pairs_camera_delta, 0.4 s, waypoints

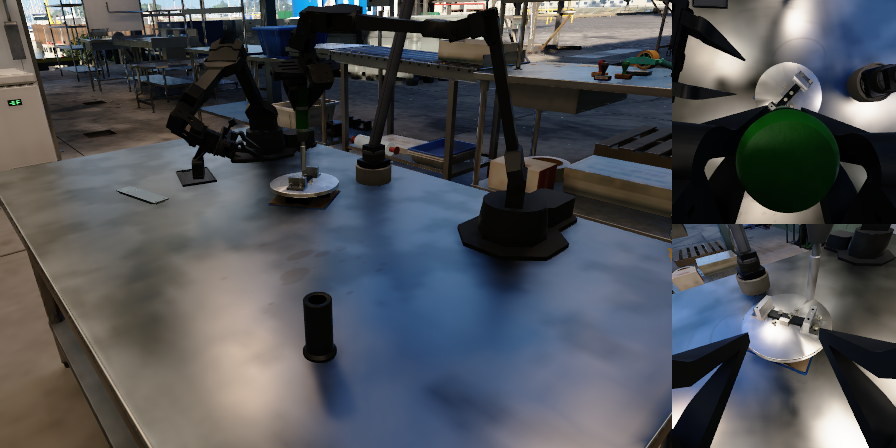R -191 -169 1195, 88 34 32, 17 40 -90, 64. L -80 -273 1126, -14 71 69, 92 -16 35, 30. Camera 438, -3 -92 -40

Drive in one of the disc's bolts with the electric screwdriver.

R: position x=+0 y=-1 z=-1 rotation rx=-0.5 ry=-0.1 rz=+0.3 | L: position x=+13 y=+9 z=+28 rotation rx=-0.2 ry=+3.2 rz=+0.3 grip=-10
